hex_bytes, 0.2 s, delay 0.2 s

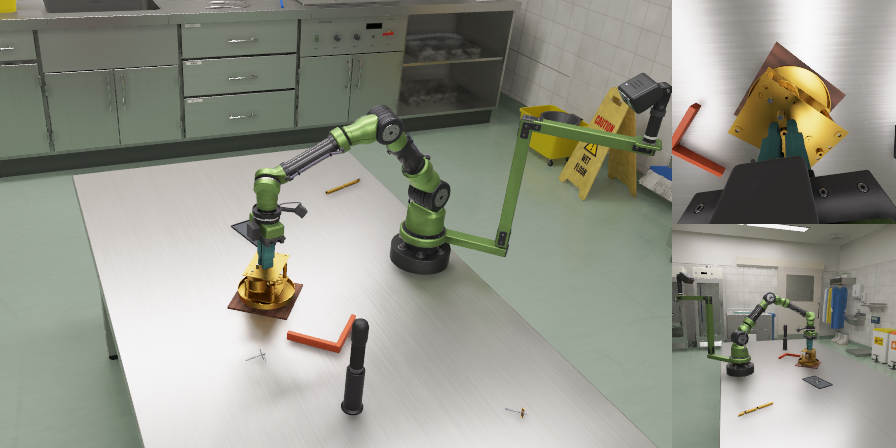R -110 964 1481, 0 100 0, -54 0 84, 9. Camera 1079, 3 50 87, 100 -7 0

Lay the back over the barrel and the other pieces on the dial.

801802833800800800EEB
